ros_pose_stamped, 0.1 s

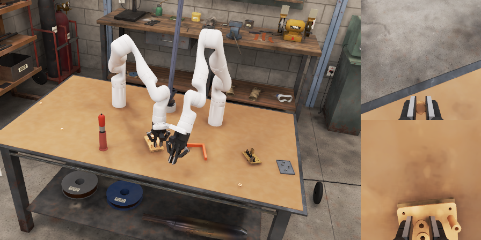R 453 63 40, 0 0 -100, 46 -89 0, 21. L 662 199 120, 47 -17 -87, -34 -94 0, 12. Camera 1915 461 1125, -84 -16 -52, -23 97 8
right_pose: {position: {x: 0.4534, y: 0.0633, z: 0.0396}, orientation: {x: 0.971, y: 0.238, z: -0.001, w: 0.000}}
right_gripper: {position: 0.0207}
left_pose: {position: {x: 0.6617, y: 0.1989, z: 0.1202}, orientation: {x: 0.951, y: -0.169, z: 0.256, w: 0.043}}
left_gripper: {position: 0.0115}

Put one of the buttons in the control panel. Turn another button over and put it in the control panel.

right_pose: {position: {x: 0.4535, y: 0.0622, z: 0.0378}, orientation: {x: 0.971, y: 0.238, z: -0.003, w: 0.000}}
right_gripper: {position: 0.0296}
left_pose: {position: {x: 0.6617, y: 0.1990, z: 0.1201}, orientation: {x: 0.951, y: -0.169, z: 0.256, w: 0.044}}
left_gripper: {position: 0.0070}
